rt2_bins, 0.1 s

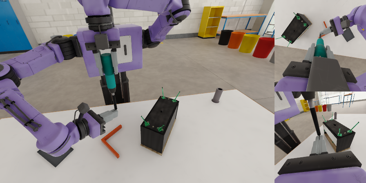R 438 -82 977, -46 86 -23, 88 47 0, 1. L 434 -72 1166, 1 0 -100, -18 -98 -1, 36. Base. Camera 824 -102 1334, -79 25 -56, 33 94 -4

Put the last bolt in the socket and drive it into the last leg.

0 128 128 128 128 128 128 254 128 128 128 128 129 115 254 128 128 128
